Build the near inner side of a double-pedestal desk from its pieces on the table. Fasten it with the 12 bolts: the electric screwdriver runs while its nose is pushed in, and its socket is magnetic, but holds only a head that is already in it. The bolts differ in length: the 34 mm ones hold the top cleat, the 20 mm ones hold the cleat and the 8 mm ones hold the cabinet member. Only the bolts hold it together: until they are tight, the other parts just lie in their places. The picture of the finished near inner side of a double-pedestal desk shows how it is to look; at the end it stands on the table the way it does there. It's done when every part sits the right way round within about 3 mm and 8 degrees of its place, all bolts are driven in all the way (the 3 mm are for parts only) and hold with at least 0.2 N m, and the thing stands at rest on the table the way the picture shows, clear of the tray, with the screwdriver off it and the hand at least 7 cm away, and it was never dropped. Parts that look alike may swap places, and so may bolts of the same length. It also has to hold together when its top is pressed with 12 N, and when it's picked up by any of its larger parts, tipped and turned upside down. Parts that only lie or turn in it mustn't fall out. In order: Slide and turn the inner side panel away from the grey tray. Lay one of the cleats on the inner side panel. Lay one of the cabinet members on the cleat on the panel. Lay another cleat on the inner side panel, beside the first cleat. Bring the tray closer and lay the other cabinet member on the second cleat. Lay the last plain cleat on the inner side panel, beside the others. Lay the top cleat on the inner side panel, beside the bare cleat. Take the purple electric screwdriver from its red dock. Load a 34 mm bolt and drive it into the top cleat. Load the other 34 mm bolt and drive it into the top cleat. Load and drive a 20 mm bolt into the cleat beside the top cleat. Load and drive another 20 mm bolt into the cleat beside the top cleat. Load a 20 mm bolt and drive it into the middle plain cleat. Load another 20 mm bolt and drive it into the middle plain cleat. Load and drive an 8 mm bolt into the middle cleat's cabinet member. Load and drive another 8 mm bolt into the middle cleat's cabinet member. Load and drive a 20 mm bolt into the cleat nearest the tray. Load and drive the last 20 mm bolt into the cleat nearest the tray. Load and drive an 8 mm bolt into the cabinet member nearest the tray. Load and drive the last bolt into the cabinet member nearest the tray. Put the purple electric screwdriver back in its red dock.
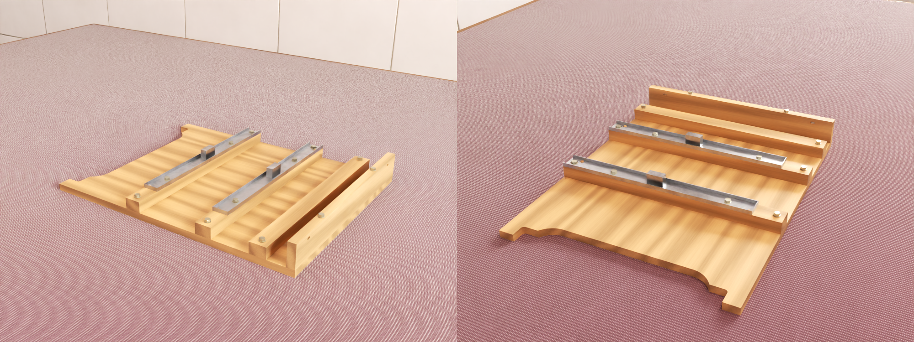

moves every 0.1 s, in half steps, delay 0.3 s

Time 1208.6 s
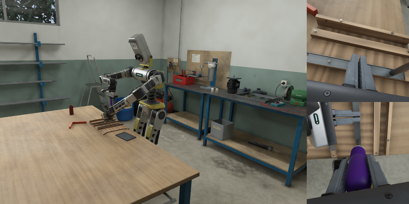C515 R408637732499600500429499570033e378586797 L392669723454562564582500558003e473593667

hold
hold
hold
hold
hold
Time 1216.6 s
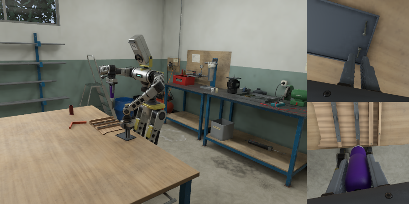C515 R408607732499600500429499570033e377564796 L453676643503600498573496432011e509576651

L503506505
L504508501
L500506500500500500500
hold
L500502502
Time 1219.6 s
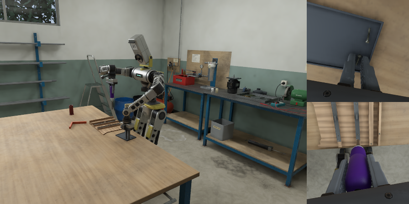C515 R408607732499600500429499570033e377564796 L453679645502600498573497431011e509580651

hold
L500502498500500500497
hold
L500502500500500500497
hold
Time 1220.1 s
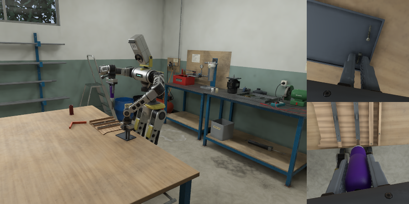C515 R408607732499600500429499570033e377564796 L452679645500600500573500431011e509580651

hold
hold
hold
hold
hold
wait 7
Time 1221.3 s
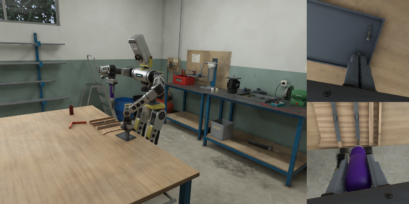C515 R408607732499600500429499570033e377564796 L452679645500600500573500431002e509580651

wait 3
L502500500
R501498496 L502492500
R504498491 L500484502500498500500
R505498485 L494474507503494503500
R507500479 L491470514509490506500
R509500471 L484466527516480512500
R512502466 L477466540525472516500
R512502464 L468472552534462520500
R512504464 L460480561542454524500
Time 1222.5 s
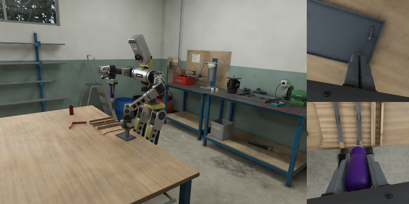C515 R409607729499600500429499570033e377564793 L451674646498600503575503434002e512578651

R510504463 L456484566548450523500
R511504461 L456486570555450521500
R513502462 L456486570560452517500
R513502462 L454484568562454514500
R513504462 L456482566565458513500
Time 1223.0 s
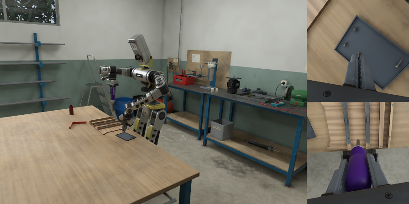C515 R412608720499600500429499570033e381564784 L442667660474592530589534472002e518580651

R513504462 L456480566568462509500
R512504464 L459478565570468506500e493548511
R510502463 L459476565573472504500
R510502465 L459478563571476502500
R511500468 L463478557567480501500
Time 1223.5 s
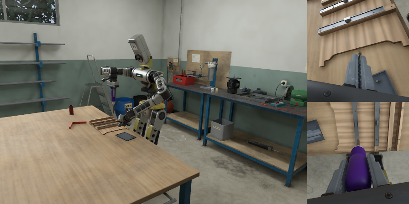C515 R416610708499600500429499570033e387564773 L429662680444556561583541538002e520593654

R510502472 L469482548559486501500
R507500477 L477486538547490500500
R505500485 L484490525533494501500
R504498491 L491494514518498500500
L496496507508500500500
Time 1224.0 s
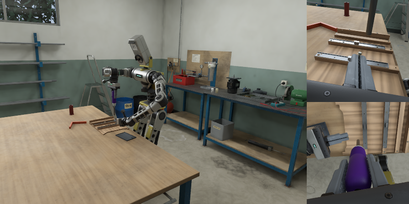C515 R418611700499600500429499570033e392565767 L421657694432518571573511567002e516605658

hold
L500500500
hold
hold
hold
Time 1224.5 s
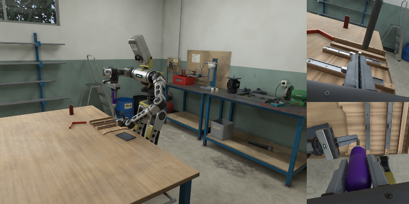C515 R419611698499600500429499570033e394565765 L418656697430506572572500570002e514609661

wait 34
R500500500
R499502496
R498504491
R498504491
R497504493
R498502498
R500502500
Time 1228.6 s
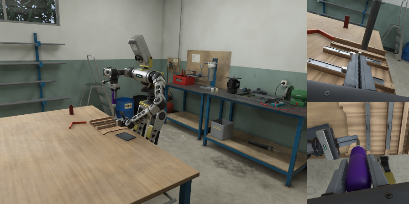C515 R419612697499600500429499570033e394565765 L418656697430506572572500570002e514609661

R500502500
R500502500
R500504500
R500504500
R500504500
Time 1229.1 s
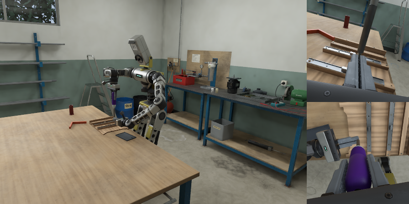C515 R418613696499600500429499570033e395566764 L418656697430506572572500570002e514609661

R500506500
R500508500
R500508500 L500494502502500502500
R500508500
R502508500
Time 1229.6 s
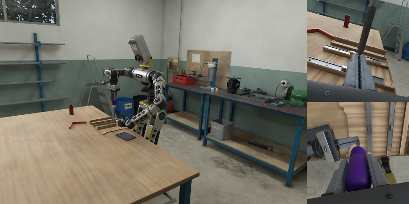C515 R418614696499600500429499570033e395566764 L418656697430507571572500570002e514609661

R502510500
hold
hold
R500504500
R500500500
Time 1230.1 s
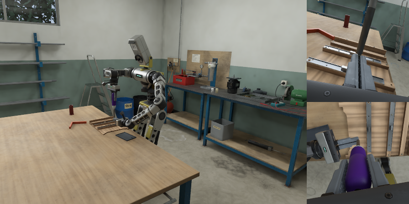C515 R419615696498600500429499570033e395567764 L418656697430506571572500570002e514609661

R500498500
R500494500
R502492498 L500498500
R502494498
hold
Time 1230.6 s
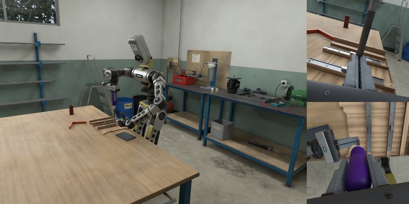C515 R419615696499600500429499570033e395566764 L418656697430506572572500570002e514609661

hold
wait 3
R500496500
hold
hold
hold
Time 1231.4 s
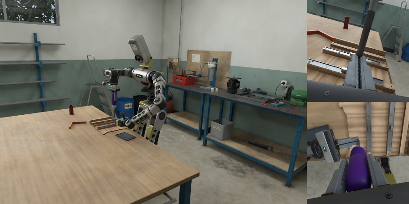C515 R419614696498600500429499570033e395566764 L418655697430505572572500570002e514609661

hold
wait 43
L500504500498500500505
hold
L500500500500500500505
hold
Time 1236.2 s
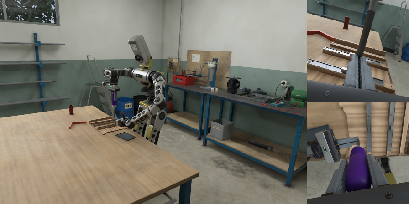C515 R419614696498600500429499570033e395566764 L418656697430505572572500570003e514609661

L500498500500500500505
L502500498
L505500495
L510500492
L513498489
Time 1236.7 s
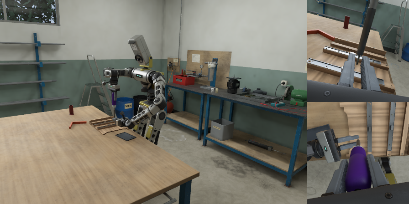C515 R419614696499600500429499570033e395566764 L418656697430506572572500570012e514609661

R503500507 L513498489
R505504513 L508500492498500498503
R511508523 L498504498492502492500e494482490
R517510533 L487506503486504489494
R525514545 L477510513479508483500
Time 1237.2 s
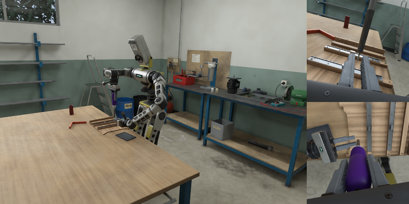C515 R419615697499600500429499570033e394566765 L421656695430506571572500570015e516608660

R529518554 L468516526473510475500
R532520558 L459518530467512472500
R532522556 L455520529464512469500
R529522552 L458520523465510472500
R527522545 L465518519470508477503
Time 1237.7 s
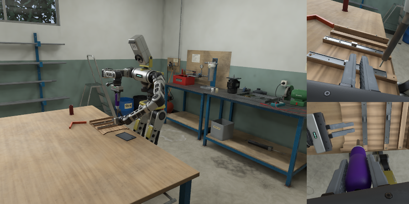C515 R426619709498600499429499570033e388569771 L414659699439533572577501564008e507601657

R521522535 L475520513479506483503
R513520523 L482520506486504489495
R505516513 L491520502491502494500e470488508
R503512507 L498518502
R501508504 L500516502
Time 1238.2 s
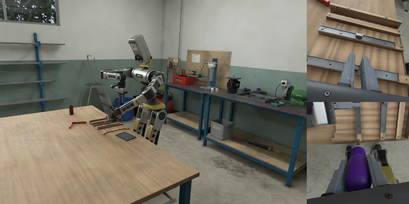C515 R432626720499600499429499570033e386572775 L406665704453560565581500558003e490591657

R500506500 L502514502
L502508500
R500498500 L500506500
hold
L500500500500500498500
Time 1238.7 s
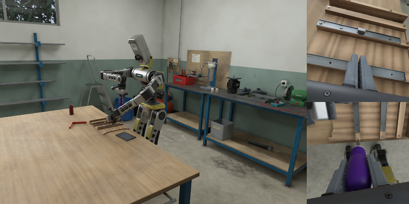C515 R432628721499600500429499570033e385574776 L405668704454561564581500558003e488591658

hold
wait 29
R500500500
R500504500
R500506498
R498508498
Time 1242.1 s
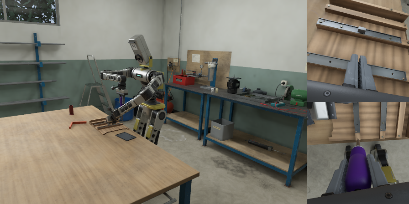C515 R432628721499600500429499570033e385574776 L405669704454562564581500558003e487592658

R498506500
R500504500
R500504500
R500504500
R500504500
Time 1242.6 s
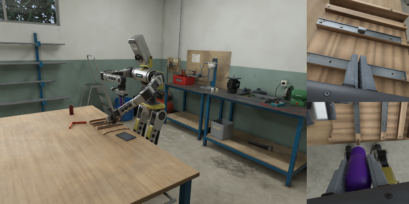C515 R432630721499600500429499570033e385575776 L405669704454562564581500558003e487592658

R500504500
R500506500
R500506500
R500506500
R500508500
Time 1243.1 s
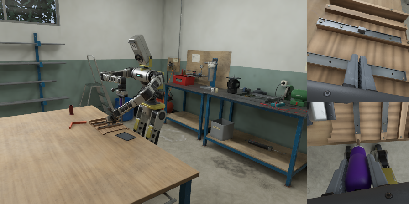C515 R432632721499600500429499570033e386576776 L405669704454562564581500558003e487592658

R500508502
R500508502
R500508502
R500498500
hold
